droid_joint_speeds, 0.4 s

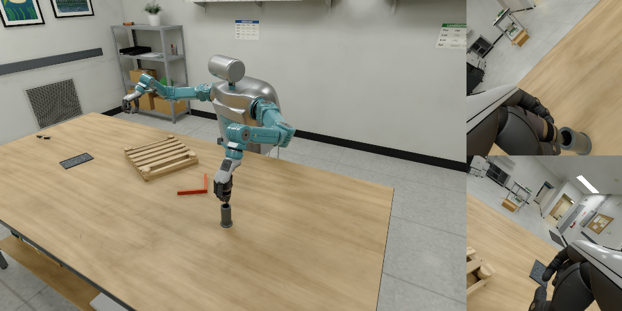R joints 83 64 -34 108 65 -74 32, 636 -332 196, 28 14 -95, 96 6 29, 4, tips 18 33 107, 18 60 108, 7 44 74. L joints 111 62 -68 63 69 -82 18, 646 542 145, -11 -3 -99, -93 -34 12, 25, tips 14 -24 123, 24 -63 125, 6 -66 125. Torso joints 109. Base. Camera 1139 1200 761, -55 -68 -49, -77 64 -2

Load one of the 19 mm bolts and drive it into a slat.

[0.03, -0.43, -0.26, -0.58, -0.45, -0.18, 0.33, 1.00, 0.003, 0.002, -0.008, 0.002, -0.019, -0.010, 0.000, 0.000, -0.006, 0.26, -0.11, 0.10, -0.04, -0.01, -0.30, -0.14, 0.89, 0.000, 0.000, 0.000, 0.000, 0.000, 0.000, 0.000, 0.000, 0.000, 0.000, 0.000, 0.000, 0.000]
